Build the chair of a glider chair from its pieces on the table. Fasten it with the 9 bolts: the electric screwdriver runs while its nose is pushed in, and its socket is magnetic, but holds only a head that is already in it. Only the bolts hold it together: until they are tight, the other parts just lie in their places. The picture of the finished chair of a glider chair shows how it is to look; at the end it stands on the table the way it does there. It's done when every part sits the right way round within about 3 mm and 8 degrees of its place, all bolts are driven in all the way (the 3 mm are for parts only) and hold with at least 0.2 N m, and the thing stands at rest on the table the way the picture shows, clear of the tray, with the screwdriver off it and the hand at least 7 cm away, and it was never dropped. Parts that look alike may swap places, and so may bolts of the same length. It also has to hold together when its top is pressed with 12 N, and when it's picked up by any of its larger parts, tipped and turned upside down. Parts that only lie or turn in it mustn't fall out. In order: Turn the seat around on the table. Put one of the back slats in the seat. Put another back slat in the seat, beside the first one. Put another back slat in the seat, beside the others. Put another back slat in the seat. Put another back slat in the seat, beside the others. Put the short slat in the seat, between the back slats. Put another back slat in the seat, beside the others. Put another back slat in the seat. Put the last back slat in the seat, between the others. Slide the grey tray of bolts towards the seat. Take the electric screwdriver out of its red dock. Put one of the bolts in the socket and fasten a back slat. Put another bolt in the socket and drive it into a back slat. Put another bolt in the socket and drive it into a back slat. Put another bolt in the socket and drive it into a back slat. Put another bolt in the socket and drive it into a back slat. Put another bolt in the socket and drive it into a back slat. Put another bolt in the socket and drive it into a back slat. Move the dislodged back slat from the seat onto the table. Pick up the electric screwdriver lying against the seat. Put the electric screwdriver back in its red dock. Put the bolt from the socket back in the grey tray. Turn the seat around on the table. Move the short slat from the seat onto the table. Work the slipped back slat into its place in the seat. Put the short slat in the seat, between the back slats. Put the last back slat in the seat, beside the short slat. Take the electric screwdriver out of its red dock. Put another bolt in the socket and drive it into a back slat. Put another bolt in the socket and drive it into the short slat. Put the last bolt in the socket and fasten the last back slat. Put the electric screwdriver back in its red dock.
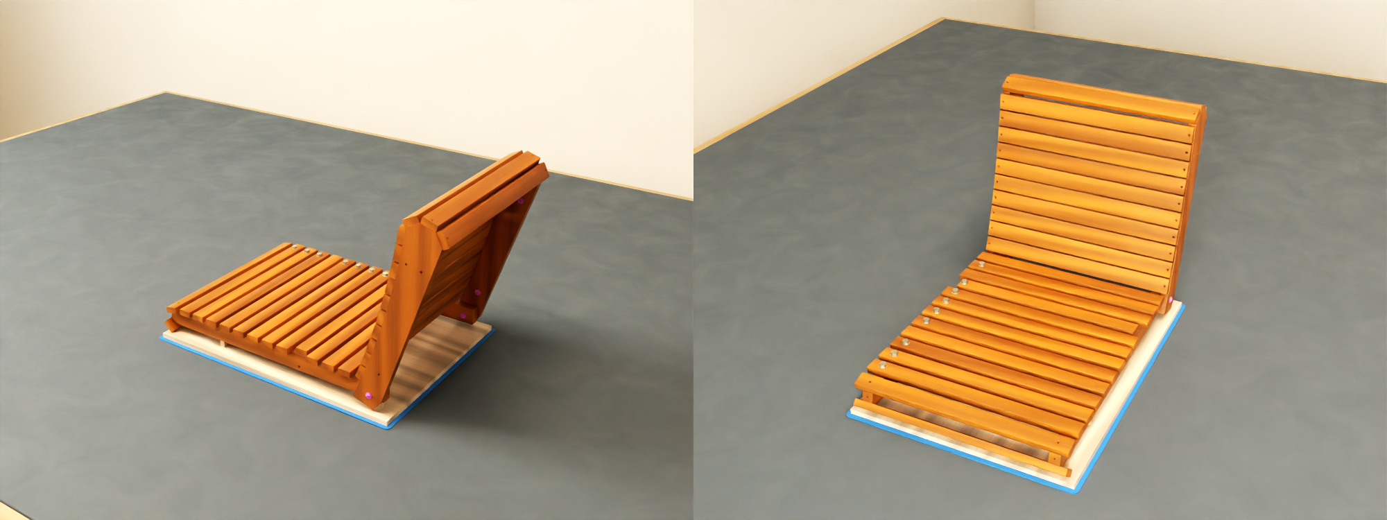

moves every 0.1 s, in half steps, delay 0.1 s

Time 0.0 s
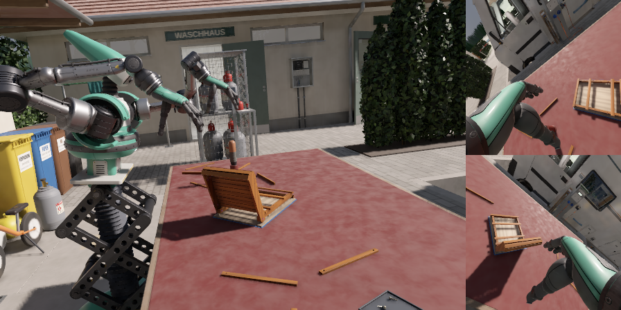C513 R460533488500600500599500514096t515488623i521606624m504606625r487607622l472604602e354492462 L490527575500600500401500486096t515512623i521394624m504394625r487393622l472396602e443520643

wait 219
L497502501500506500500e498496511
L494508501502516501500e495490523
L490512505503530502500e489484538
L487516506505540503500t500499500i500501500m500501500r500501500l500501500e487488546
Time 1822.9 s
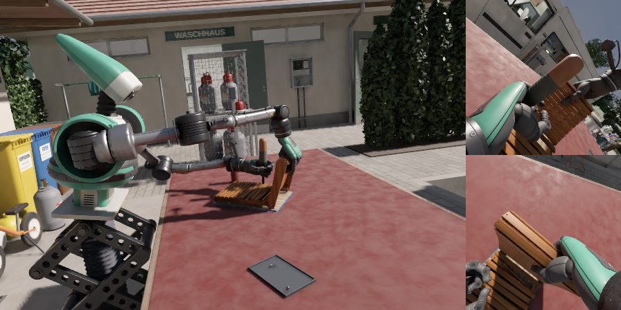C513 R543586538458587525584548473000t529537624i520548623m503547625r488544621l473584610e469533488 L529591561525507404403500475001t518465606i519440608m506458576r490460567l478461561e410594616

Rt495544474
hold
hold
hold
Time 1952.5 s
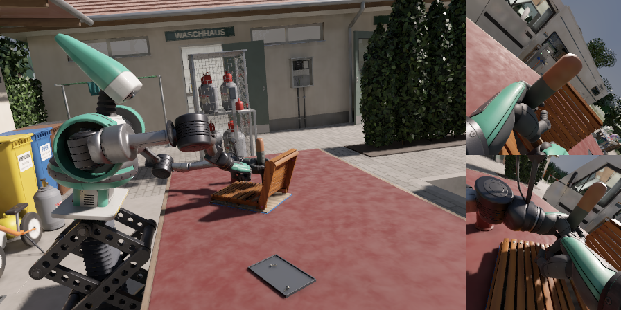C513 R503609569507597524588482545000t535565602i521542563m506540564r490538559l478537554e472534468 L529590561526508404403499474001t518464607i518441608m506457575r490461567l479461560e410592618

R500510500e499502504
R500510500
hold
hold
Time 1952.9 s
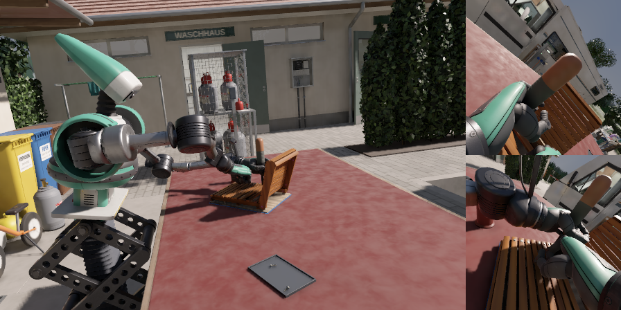C513 R503611569508597524588482545000t535565602i521542563m506540564r490538559l478537554e472535468 L529590561525507404403499474001t518464607i518441608m506456575r490460567l479462560e410592618

Lm500500499
hold
hold
hold
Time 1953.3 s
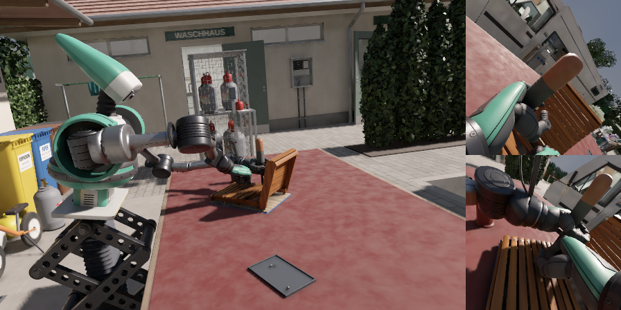C513 R503611569508597524588482545000t535565602i521542563m506540564r490538559l478537554e472535468 L529590561525507404403498474001t518464607i518441608m506456575r490461566l479462560e410592618

hold
hold
hold
hold
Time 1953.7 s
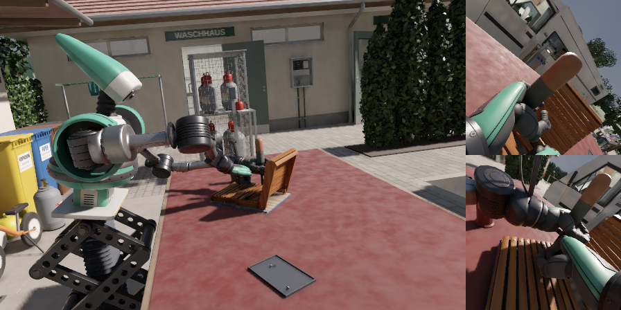C513 R503611569508597524588482545000t535565602i521542563m506540564r490538559l478537554e472535468 L529590561526508404403499474001t518464607i518441608m506456574r490460566l479462560e410592618

hold
hold
hold
hold
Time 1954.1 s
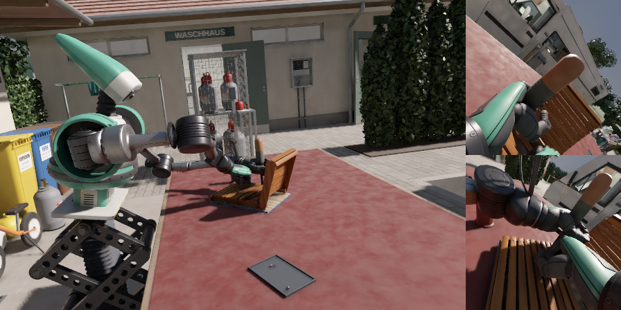C513 R503611569508597524588482545000t535565602i521542563m506540564r490538559l478537554e472535468 L529590561526507404403498474001t518464607i518441608m506456575r490461566l479462560e410592618

hold
R498500499
R498502499
Ll500498500
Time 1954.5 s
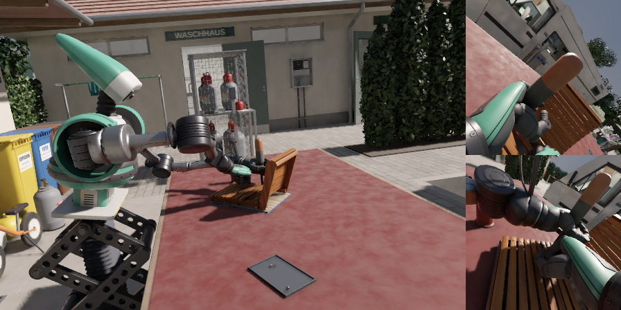C513 R503611569508597524588482545000t535565602i521542563m506540564r490538559l478537554e472535468 L529590561525508404403499474001t518464607i518441608m506456575r490461566l479462560e410592618

R500502500
R500502500
hold
Lr499499500
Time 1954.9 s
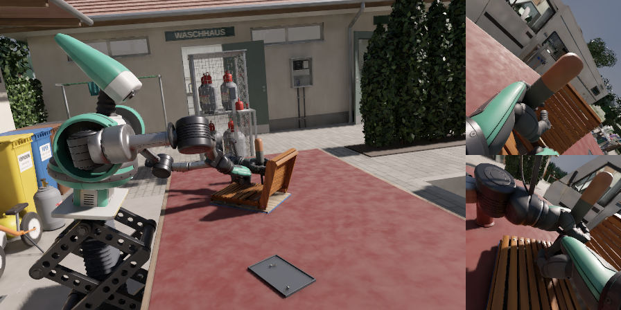C513 R503612569508597524588482545000t535565602i521542563m506540564r490538559l478537554e472535468 L529590561526508404403499474001t518464607i518441608m506456574r490460566l479461560e410592618

hold
Lr500499500l500499499
hold
hold
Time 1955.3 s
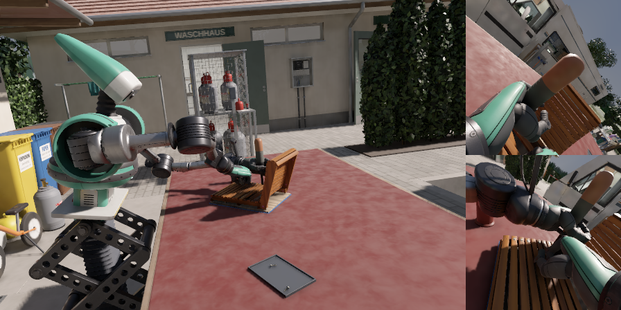C513 R503612569508597524588482545000t535565602i521542563m506540564r490538559l478537554e472535468 L529590561526508404403498474001t518464607i518441608m506456575r490460567l479461560e410592618

hold
hold
Ll500499500
hold
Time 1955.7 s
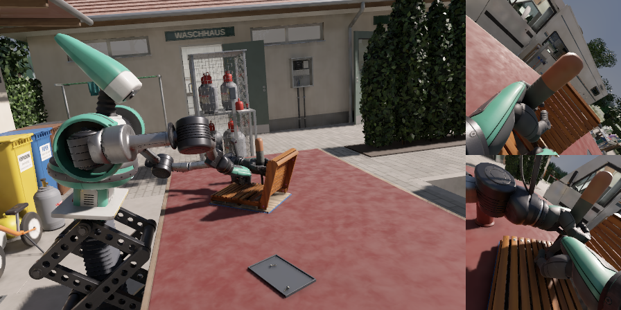C513 R503612569508597524588482545000t535565602i521542563m506540564r490538559l478537554e472535468 L529590561525507404403498474001t518464607i518441608m506456574r490460567l479461559e410592618

Lm500500499
hold
R500500500
R500502500 Ll500499499
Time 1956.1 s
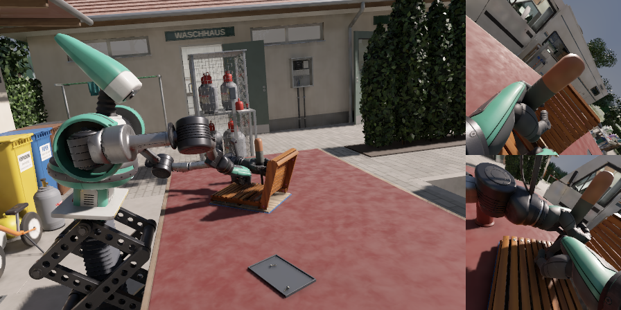C513 R503612569508597524588482545000t535565602i521542563m506540564r490538559l478537554e472535468 L529590561525507404403498474001t518464607i518441608m506456575r490460567l479462560e410592618

Lr500500499
R500504500
hold
hold
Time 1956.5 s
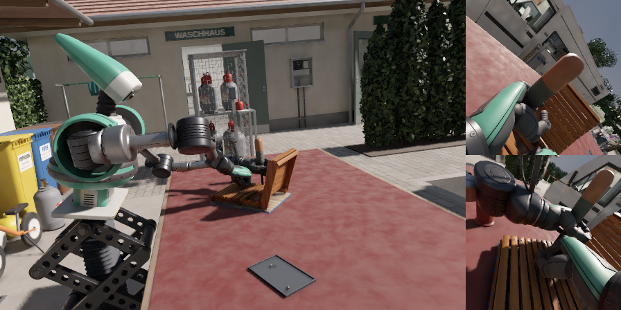C513 R503613569508597524588482545000t535565602i521542563m506540564r490538559l478537554e472536468 L529590561526508404403498474001t518464607i518441608m506456575r490460566l479461560e410592618

hold
hold
hold
hold
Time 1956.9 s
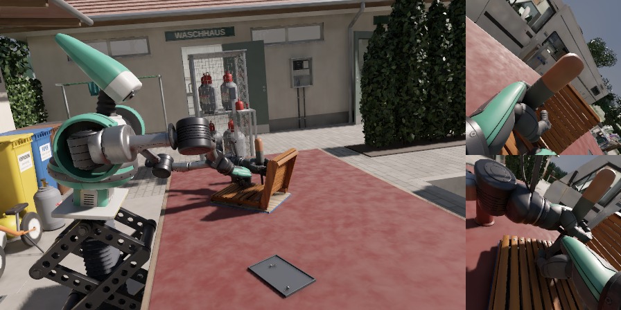C513 R503613569508597524588482545000t535565602i521542563m506540564r490538559l478537554e472536469 L529590561525508404403499474001t518464607i518441608m506456575r490460566l479461560e410592618

hold
hold
hold
hold
